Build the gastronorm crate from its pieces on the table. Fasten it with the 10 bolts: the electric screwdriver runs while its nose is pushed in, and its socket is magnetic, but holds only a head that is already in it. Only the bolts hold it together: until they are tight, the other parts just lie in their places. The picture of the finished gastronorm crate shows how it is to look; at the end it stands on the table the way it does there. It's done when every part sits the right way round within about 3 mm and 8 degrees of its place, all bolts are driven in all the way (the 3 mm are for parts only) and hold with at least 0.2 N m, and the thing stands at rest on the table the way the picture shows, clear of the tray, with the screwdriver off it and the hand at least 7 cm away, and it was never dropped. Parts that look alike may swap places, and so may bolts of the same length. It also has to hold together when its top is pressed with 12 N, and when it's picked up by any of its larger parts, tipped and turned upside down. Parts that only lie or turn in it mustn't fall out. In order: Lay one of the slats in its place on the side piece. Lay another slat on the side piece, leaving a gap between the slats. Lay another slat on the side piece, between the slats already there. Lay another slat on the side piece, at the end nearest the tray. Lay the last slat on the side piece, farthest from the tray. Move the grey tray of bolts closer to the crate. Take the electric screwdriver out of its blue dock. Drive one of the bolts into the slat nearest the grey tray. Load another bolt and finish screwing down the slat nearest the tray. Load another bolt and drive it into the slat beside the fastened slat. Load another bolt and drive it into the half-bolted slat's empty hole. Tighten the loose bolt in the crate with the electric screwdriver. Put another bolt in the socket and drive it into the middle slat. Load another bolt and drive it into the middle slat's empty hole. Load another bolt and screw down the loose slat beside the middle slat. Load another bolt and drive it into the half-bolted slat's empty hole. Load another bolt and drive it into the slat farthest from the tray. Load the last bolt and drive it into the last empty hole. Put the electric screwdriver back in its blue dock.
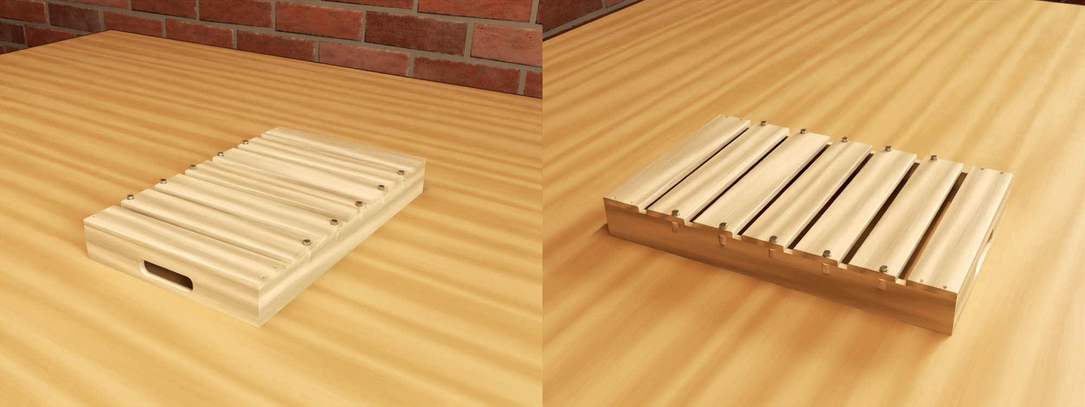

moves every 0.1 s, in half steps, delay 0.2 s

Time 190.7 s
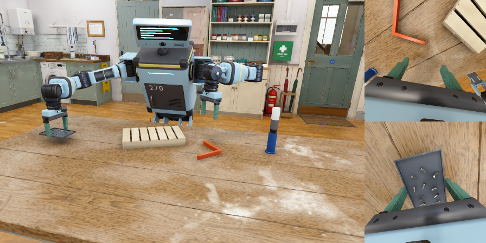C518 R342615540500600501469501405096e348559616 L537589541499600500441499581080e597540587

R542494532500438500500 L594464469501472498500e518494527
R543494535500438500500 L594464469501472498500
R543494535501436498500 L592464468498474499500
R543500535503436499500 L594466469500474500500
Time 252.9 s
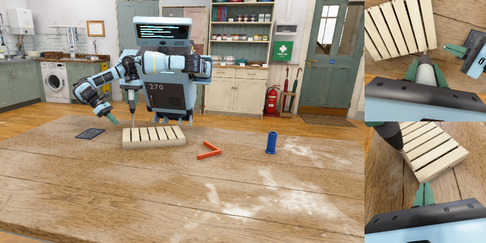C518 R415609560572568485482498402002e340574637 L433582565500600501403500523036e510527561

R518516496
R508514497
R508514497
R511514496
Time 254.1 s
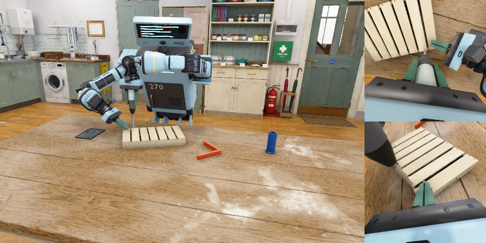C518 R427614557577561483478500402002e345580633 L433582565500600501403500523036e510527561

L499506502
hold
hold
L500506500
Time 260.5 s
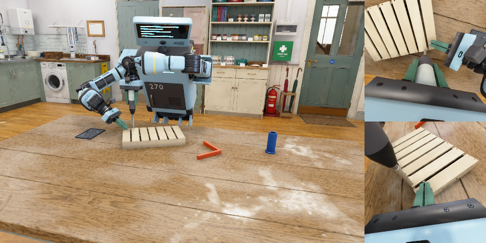C518 R427614557577561483478500402002e345580633 L433582565500600501403499523036e510528561

L499480502
L500480500
L498484499
R499500502 L499482497
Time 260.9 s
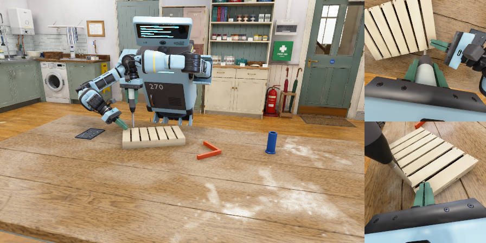C518 R427614557577561483478500402002e345580633 L433580565500600501403500523036e510527561

R495484502 L498478495500500504500
R483472503 L496476491501500512500
R455478509 L490482484505500525500e537504489
R432492515 L487490478510500539500
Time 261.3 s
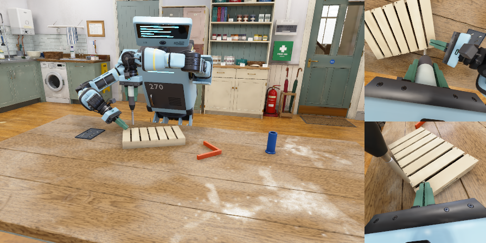C518 R427613557577561483478501402002e345579633 L433576564499600502403498523036e510525562

R425506516 L483496471512500547500
R434510511 L482496469511500548500
R449510508 L485500472510500543500
R468506506 L487504482508500533500
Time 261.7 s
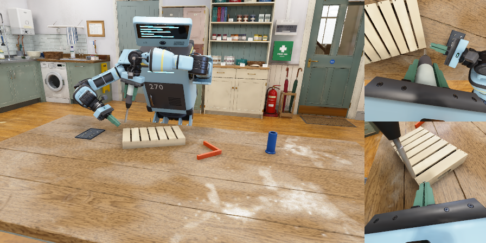C518 R414611560577561483478501402002e340576640 L430574560473596508406472522036e521530558

R485504503 L487512491504500518500
R495500502 L487514498
L491510500
L497502501
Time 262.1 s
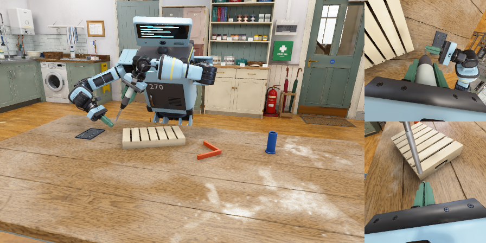C518 R406612561577561483478501402002e338576643 L427575556451586513416449519036e529540557

hold
hold
hold
hold
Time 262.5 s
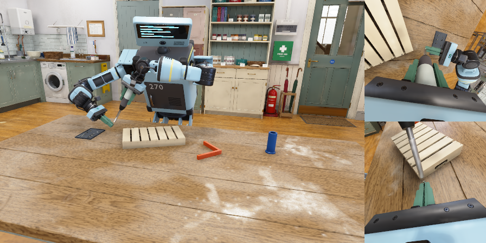C518 R406612561577561483478501402002e338575643 L426577556451586513416449520036e528541557

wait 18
L500500500
L496506500e500498500
L493508501
R500498500 L495506502
L497504501
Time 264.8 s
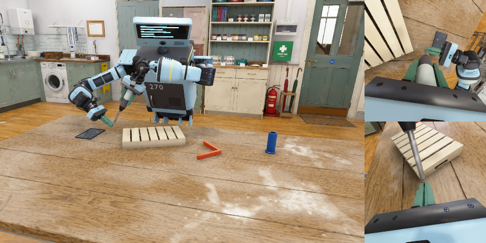C518 R406612561577561483478501402002e338576643 L425578556451586513416449520036e528541557

L497506501
L497504501
L496504503
L496504503
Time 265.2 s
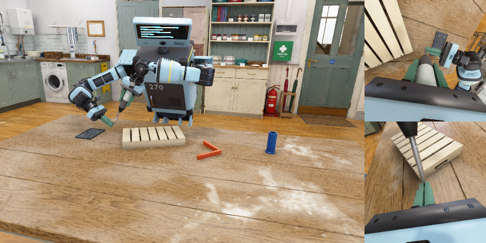C518 R406612561577561483478501402002e338576643 L424579556451586513416449520036e527541557

L496506503
L496506503501500503500
L496508503
L496508504
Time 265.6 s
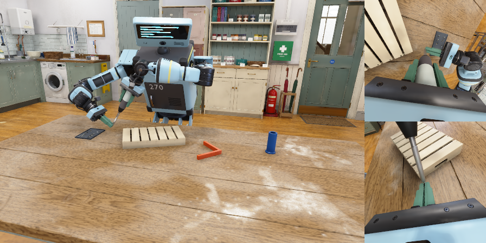C518 R406612561577562483478501402002e338576643 L424580556451586513416449520036e527541557

L494508504
L494510504500500500500
L496510504
L496508503
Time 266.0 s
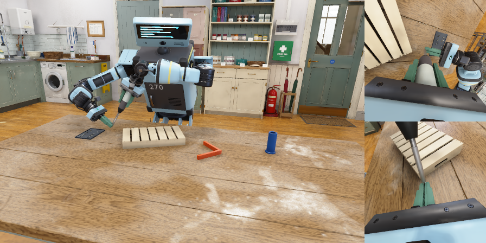C518 R406613561577562483478501402002e338576643 L423581556450586513417448519036e527542557

hold
hold
L499502502
L502498501
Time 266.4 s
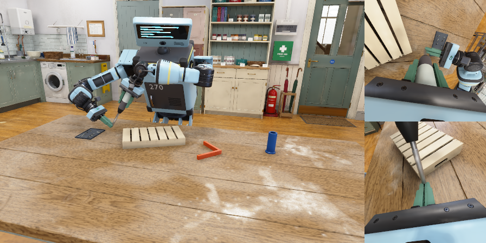C518 R406613561577562483478501402001e338576643 L423581556450586513416449519036e526543557

L502496501
L502496501
L503494499
hold
